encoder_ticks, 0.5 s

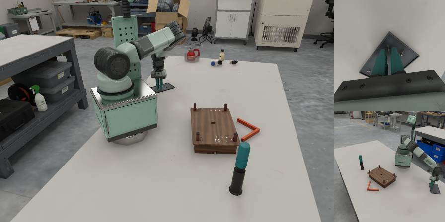R joints -101 78 52 88 107 -53 -143, -366 356 25, 0 0 -100, -61 -79 0, 13. Camera 920 -245 697, -76 39 -52, 46 89 -2
893,2933,2635,3052,3262,1442,426,13

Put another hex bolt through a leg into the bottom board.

889,2943,2627,3047,3253,1449,430,13
